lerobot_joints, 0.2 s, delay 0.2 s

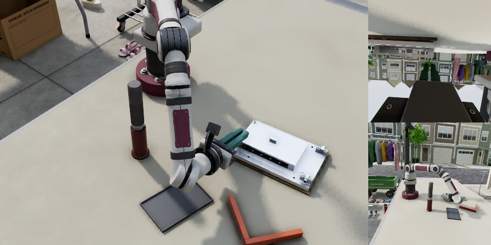R joints 43 78 64 -1 130 -18, 361 -105 68, -1 97 -24, -100 -1 3, 6. Camera 716 -785 821, -45 57 -69, 77 63 1
{"j1.pos": 43.1, "j2.pos": 77.6, "j3.pos": 63.8, "j4.pos": -1.3, "j5.pos": 130.2, "j6.pos": -18.0, "grip.pos": 7}

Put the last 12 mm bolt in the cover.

{"j1.pos": 43.2, "j2.pos": 77.9, "j3.pos": 63.7, "j4.pos": -0.8, "j5.pos": 129.4, "j6.pos": -17.6, "grip.pos": 0}
